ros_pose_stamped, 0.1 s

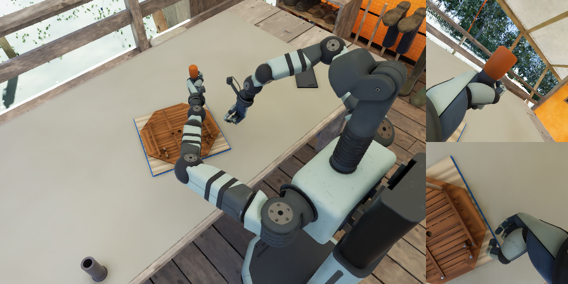R 534 -28 70, 20 82 -54, 5 -56 -83, 6, tips 14 26 90, 15 53 92, 5 37 62, -8 34 55. L 708 -67 181, 23 -97 4, -97 -23 0, 0, tips 30 -53 86, 17 -31 58, 5 -30 57, -8 -28 51. Base. Camera -74 531 994, 48 -39 -79, -66 -75 -4
right_pose: {position: {x: 0.5337, y: -0.0281, z: 0.0696}, orientation: {x: -0.877, y: 0.025, z: -0.099, w: 0.470}}
right_gripper: {position: 0.0058}
right_thumb: {thumb_x: 0.0145, thumb_y: 0.0264, thumb_z: 0.0905}
right_index: {index_x: 0.0147, index_y: 0.0529, index_z: 0.0916}
right_middle: {middle_x: 0.0051, middle_y: 0.0369, middle_z: 0.0622}
right_ring: {ring_x: -0.0083, ring_y: 0.0339, ring_z: 0.0552}
left_pose: {position: {x: 0.7083, y: -0.0668, z: 0.1813}, orientation: {x: 0.544, y: -0.427, z: 0.567, w: 0.448}}
left_gripper: {position: 0.0000}
left_thumb: {thumb_x: 0.0297, thumb_y: -0.0534, thumb_z: 0.0863}
left_index: {index_x: 0.0167, index_y: -0.0309, index_z: 0.0577}
left_middle: {middle_x: 0.0047, middle_y: -0.0304, middle_z: 0.0569}
left_ring: {ring_x: -0.0082, ring_y: -0.0284, ring_z: 0.0512}
base: {forward: 0.0000, left: 0.0000, turn_left: 0.000}

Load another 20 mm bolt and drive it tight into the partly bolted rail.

right_pose: {position: {x: 0.5335, y: -0.0280, z: 0.0698}, orientation: {x: -0.877, y: 0.025, z: -0.099, w: 0.470}}
right_gripper: {position: 0.0060}
right_thumb: {thumb_x: 0.0145, thumb_y: 0.0265, thumb_z: 0.0905}
right_index: {index_x: 0.0148, index_y: 0.0520, index_z: 0.0915}
right_middle: {middle_x: 0.0048, middle_y: 0.0370, middle_z: 0.0617}
right_ring: {ring_x: -0.0083, ring_y: 0.0336, ring_z: 0.0545}
left_pose: {position: {x: 0.7079, y: -0.0671, z: 0.1786}, orientation: {x: 0.545, y: -0.429, z: 0.566, w: 0.447}}
left_gripper: {position: 0.0006}
left_thumb: {thumb_x: 0.0284, thumb_y: -0.0554, thumb_z: 0.0852}
left_index: {index_x: 0.0184, index_y: -0.0384, index_z: 0.0473}
left_middle: {middle_x: 0.0050, middle_y: -0.0394, middle_z: 0.0480}
left_ring: {ring_x: -0.0086, ring_y: -0.0383, ring_z: 0.0451}
base: {forward: 0.0000, left: 0.0000, turn_left: 0.001}
